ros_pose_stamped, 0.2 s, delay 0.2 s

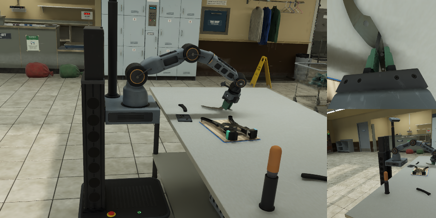R 616 66 34, -20 32 -93, 86 51 -1, 17. Base. Camera -130 -1702 567, 19 94 -29, 98 -18 5
pose: {position: {x: 0.6161, y: 0.0655, z: 0.0336}, orientation: {x: -0.485, y: -0.853, z: -0.092, w: 0.170}}
gripper: {position: 0.0174}
base: {forward: 0.0000, left: 0.0000, turn_left: 0.000}

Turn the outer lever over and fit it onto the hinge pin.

pose: {position: {x: 0.6113, y: 0.0538, z: 0.0953}, orientation: {x: -0.534, y: -0.844, z: 0.035, w: 0.040}}
gripper: {position: 0.0117}
